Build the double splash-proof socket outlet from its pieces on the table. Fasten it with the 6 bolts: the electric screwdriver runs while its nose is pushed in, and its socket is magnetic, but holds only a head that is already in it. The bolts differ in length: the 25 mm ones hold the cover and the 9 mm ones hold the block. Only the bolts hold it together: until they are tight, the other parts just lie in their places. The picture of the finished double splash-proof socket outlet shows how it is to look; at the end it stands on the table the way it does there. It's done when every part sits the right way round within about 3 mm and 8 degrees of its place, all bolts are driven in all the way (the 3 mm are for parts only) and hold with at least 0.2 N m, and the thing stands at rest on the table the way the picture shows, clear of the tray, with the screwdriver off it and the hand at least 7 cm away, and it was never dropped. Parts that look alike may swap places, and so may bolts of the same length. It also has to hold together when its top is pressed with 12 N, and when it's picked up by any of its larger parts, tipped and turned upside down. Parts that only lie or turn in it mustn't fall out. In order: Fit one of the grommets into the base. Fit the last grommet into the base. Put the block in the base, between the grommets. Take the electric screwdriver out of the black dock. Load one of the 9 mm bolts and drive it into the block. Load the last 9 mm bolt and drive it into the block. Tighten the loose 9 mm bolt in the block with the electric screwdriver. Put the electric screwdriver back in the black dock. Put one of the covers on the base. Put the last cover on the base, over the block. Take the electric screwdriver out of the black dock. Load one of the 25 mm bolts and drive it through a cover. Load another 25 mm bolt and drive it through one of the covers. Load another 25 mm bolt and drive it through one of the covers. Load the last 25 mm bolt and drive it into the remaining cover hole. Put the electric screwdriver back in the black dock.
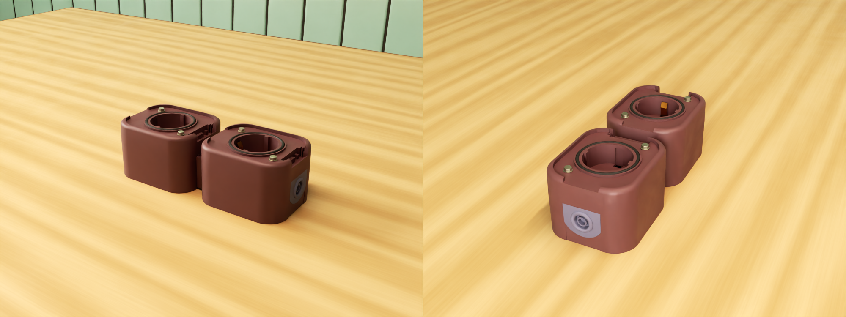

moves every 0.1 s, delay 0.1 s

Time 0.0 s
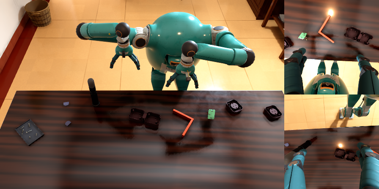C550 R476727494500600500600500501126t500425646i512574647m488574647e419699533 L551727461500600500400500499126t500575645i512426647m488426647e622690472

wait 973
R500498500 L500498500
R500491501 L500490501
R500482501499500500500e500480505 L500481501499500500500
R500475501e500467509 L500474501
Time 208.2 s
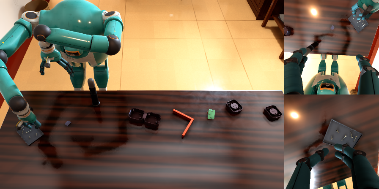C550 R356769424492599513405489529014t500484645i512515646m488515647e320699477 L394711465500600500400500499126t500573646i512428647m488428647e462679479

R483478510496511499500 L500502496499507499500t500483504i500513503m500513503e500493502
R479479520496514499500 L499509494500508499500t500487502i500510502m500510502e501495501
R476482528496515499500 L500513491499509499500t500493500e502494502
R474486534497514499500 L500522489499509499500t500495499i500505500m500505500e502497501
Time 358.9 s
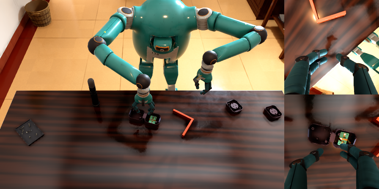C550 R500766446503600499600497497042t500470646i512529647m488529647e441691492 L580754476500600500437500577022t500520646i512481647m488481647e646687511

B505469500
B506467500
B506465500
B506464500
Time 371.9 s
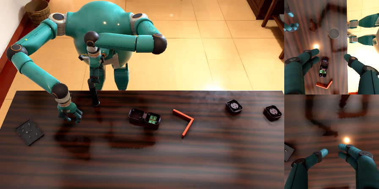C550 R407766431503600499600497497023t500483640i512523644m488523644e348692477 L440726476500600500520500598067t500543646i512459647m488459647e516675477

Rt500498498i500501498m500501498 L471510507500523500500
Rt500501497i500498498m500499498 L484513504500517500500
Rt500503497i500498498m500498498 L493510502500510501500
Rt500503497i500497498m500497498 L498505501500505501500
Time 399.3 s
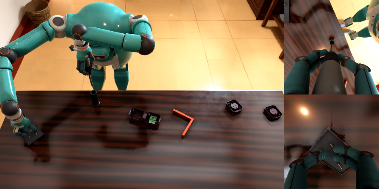C550 R346784421501600500400501497008t500487629i512512631m488511631e325706490 L428719479499600500550500587024t500522645i512482645m488480646e502674475

hold
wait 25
R500501500
R501505500500502500500
R501509500500504500500
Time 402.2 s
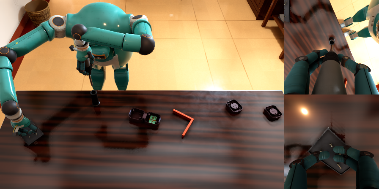C550 R346784421500600500400500497008t500487629i512512631m488511631e325706490 L428719479499600500550500587024t500522645i512482645m488480646e502674475

R500512500501506500500
R500513500500506500500
R501511500
R501506500
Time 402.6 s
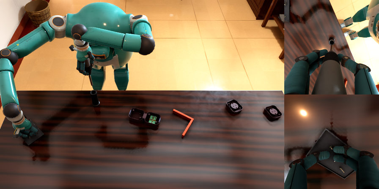C550 R346789421500600500400500504008t500487629i512512631m488511631e326708489 L428719479499600500550500587024t500522645i512482645m488480646e502674475

R500502500
hold
hold
R500500500
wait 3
R500501500
hold
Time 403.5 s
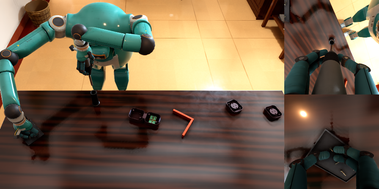C550 R346791420500600500400500505008t500487629i512512631m488511631e326709489 L428719479499600500550500587024t500522645i512482645m488480646e502674475

R500501500
R500501500
R500502500
Rt500505501i500495500m500495500
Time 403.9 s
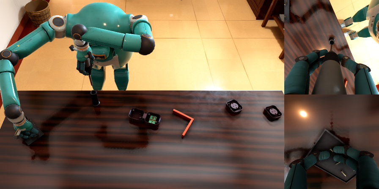C550 R346791420500600500400500505008t500487629i512512631m488511631e326709489 L428719479499600500550500587024t500522645i512482645m488480646e502674475

hold
Rt500505500i500495500m500495500
Rt500504500i500495500m500496500
R500501500t500500499i500499499m500499499
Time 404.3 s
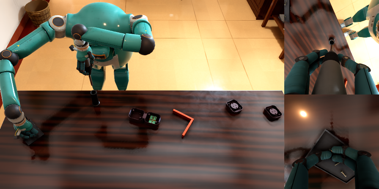C550 R346792420500600500400500505000t500492630i512508631m488507631e326709489 L428719479499600500550500587024t500522645i512482645m488480646e502674475

Rt500502498i500498499m500498499
Rt500504497i500497498m500496498
hold
Ri500497499
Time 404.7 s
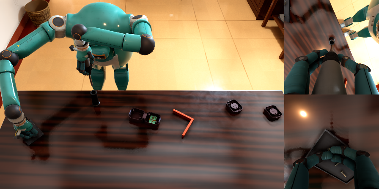C550 R346792420500600500400500505000t500494628i512505630m488505630e326710489 L428719479499600500550500587024t500522645i512482645m488480646e502674475

Rt500501500i500499500m500499500e500509502
hold
hold
Lm500513496
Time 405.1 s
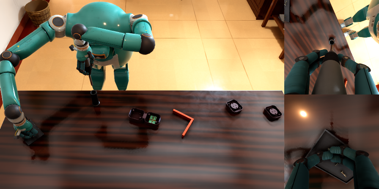C550 R346792420500600500400501505000t500494628i512504630m488504630e326712489 L428719479499600500550500587024t500522645i512482645m488480646e502674475

Rt500502499
hold
hold
hold
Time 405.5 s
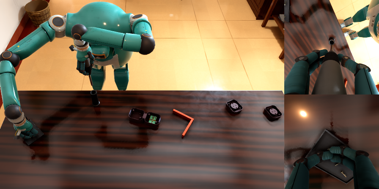C550 R346792420500600500400500505000t500494628i512504630m488504630e326712489 L428719479499600500550500587024t500522645i512482645m488480646e502674475

hold
hold
hold
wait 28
L500498500500498500500
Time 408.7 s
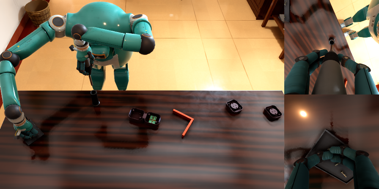C550 R346792420500600500400500505000t500494628i512504630m488504630e326712489 L428719479499600500550500587024t500522645i512482645m488480646e502674475

R500499501 L501496500500495501500
R500495501 L501494499501490504500
R500491500 L501491497501485506500
R502486500 L502490496502482506500
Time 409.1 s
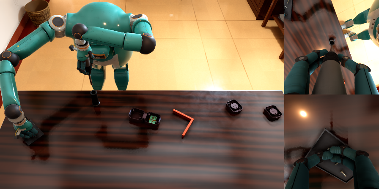C550 R346791421500600500400500505000t500495628i512504630m488504630e326711490 L428718479497600501543501590024t500522645i512482645m488480646e504673475

R504480501 L502491495502480507500
R506477503500497497500 L502493493503480507500
R509478505500494493500 L502495491504480507500
R512480506499492490500 L502496490504480507500
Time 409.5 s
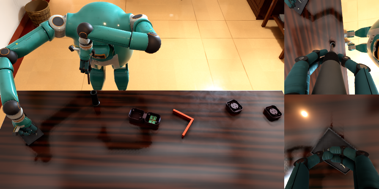C550 R348783421502600499400502503000t500495628i512504630m488504630e324707491 L429714476486599502515500599024t500522645i512482645m488480646e510673476

R514482506498491489500 L503497489504480507500
R516484507498491490500 L503499489505480507500
R519486508498492490500 L504500487505481507500
R520487509498492490500 L504500486506481507500e515503504
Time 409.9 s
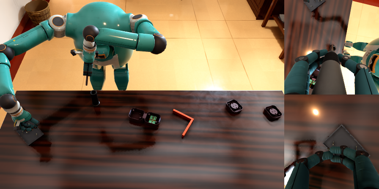C550 R354775424517599498402517490000t500495628i512504630m488504630e320705494 L429714472475597503484493599024t500522645i512482645m488480647e517675477

R521489510498492491500 L503501485507481507500
R520490510497493491500 L503503484507481506500
R520494511498493491500 L504506484508481506500
R522493510497493491500 L504504484508481507500
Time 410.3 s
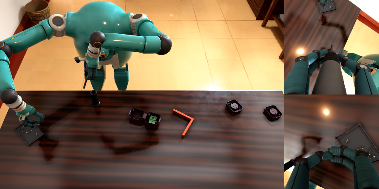C550 R364770428530595497407529478000t500495628i512504630m488504630e317704498 L431715465464593504458481589024t500522645i512482645m488480647e523678478

R523494510497493492500 L504504483508482507500
R522494509497494492500 L504505483509482506500
R521495510497494492500 L505506483510482506500
R521495510496494492500 L505506483510482507500
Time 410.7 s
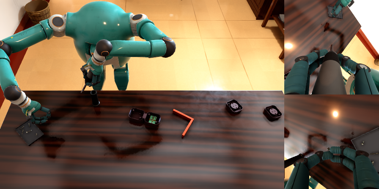C550 R374767432542591497414539467000t500495628i512504630m488504630e315705500 L432717457454589504438465570024t500522645i512482645m488480647e528682479

R523495509496494492500 L504506482510483507500
R523496510496494492500 L504507483511483506500e508507502
R523496511495494491500e496502504 L504507483512483506500
R522497511495494491500 L504506484512484506500
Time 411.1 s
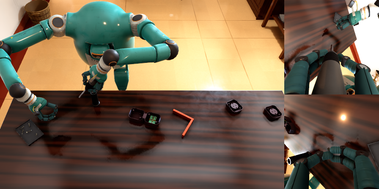C550 R384765436553585495423546457000t500495628i512504630m488504630e314707502 L434720450444583505427448544024t500522645i512482645m488480647e532687480

R522495510495494491500 L503505484512484506500m500514495
R522499511495494492500 L503508485512484506500
R521497510494494491500 L503507486513485506500
R518498508495495492500 L503505488510488505500
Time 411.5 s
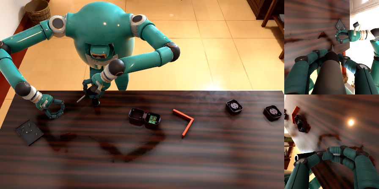C550 R394763441564577494433551446000t500495628i512504630m488504630e312708504 L435724443436576505425436515024t500522645i512482645m488480647e534691481

R512499505497497495500 L501503492507492503500
R506499503 L501501496504496502500
R502500501500499499500 L500500499
R500500500
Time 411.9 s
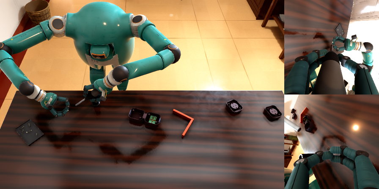C550 R400762443570571494440554440000t500495628i512504630m488504630e312711505 L436725439431572505428431497024t500522645i512482645m488480647e535694481

hold
hold
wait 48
L499500501
R499501501 L497503501499501500500
